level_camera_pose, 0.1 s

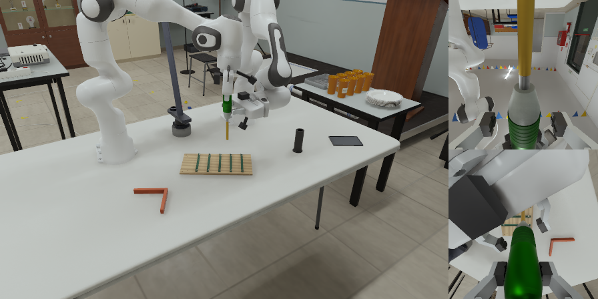R 11 441 1206, -6 100 0, -2 0 -100, 36. L 22 498 1211, -88 0 -48, 48 0 -88, 64. Camera 786, 0 49 87, 100 0 0
R503610551494600500498500400036 L505624553412500452548500412064

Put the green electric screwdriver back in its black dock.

R503610551495600500498500400000 L504624552412500452548500412064
